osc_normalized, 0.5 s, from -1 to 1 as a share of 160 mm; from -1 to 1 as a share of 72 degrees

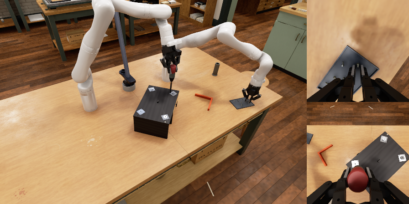R 355 123 322, 40 1 -92, 1 -100 -1, 36. L 607 651 28, 0 0 -100, 93 37 0, 11. Camera 1112 -519 932, -62 42 -66, 54 84 2

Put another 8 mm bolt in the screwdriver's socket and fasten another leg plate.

[0.005, 0.001, -0.034, 0.000, 0.000, 0.000, 0.39, -0.003, -0.001, -0.009, 0.000, 0.000, 0.000, 0.94]
